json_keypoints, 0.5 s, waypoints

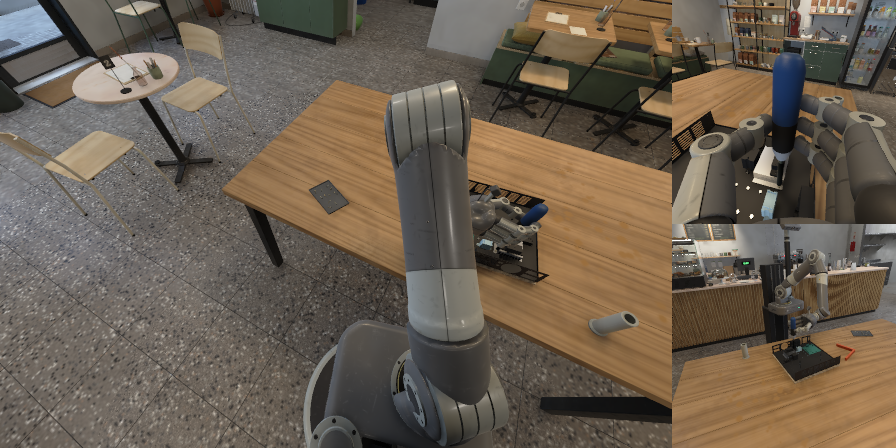R 517 -256 186, 4 -99 -14, -100 -4 1, 25, tips 0 -24 175, 30 25 177, 0 25 177, -30 24 178. Base. Head 12 56. Camera 10 171 788, 55 12 -83, 21 -98 0
{"arm": {"points": [513.1, -136.9, 202.9, 540.0, -254.7, 185.3, 494.6, -256.4, 185.9], "thumb": [0.0, -24.1, 175.5], "index": [30.3, 24.6, 177.3], "middle": [0.0, 24.7, 177.3], "ring": [-30.3, 24.1, 177.6]}, "base": [0.0, 0.0, 0.000], "head": [0.209, 0.977]}

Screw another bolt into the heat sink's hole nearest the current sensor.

{"arm": {"points": [517.5, -128.6, 314.0, 537.2, -245.9, 292.0, 506.2, -246.7, 290.3], "thumb": [0.0, -0.9, 166.3], "index": [30.3, 13.4, 174.1], "middle": [0.0, 12.1, 173.7], "ring": [-30.3, 9.3, 171.9]}}
